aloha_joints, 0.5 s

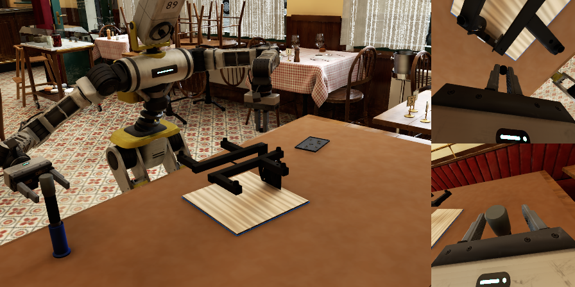R joints 145 131 -126 90 -64 49 -61, 386 -590 203, 95 16 -27, 17 -98 1, 78. L joints 95 29 -90 87 -86 93 -15, 485 115 203, -1 1 -100, -96 -28 1, 16. Torso joints 382. Base. Camera 1385 -926 690, -69 63 -37, 69 73 -4
[1.651, 0.505, -1.569, 1.521, -1.496, 1.621, -0.268, 0.14, 2.526, 2.278, -2.193, 1.579, -1.112, 0.849, -1.070, 0.71, 0.382, 0.000, 0.000, 0.000]

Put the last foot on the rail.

[1.612, 0.392, -1.586, 1.386, -1.528, 1.580, -0.293, 0.00, 2.645, 2.371, -2.360, 1.427, -1.043, 0.841, -1.333, 0.71, 0.382, 0.000, 0.000, 0.000]
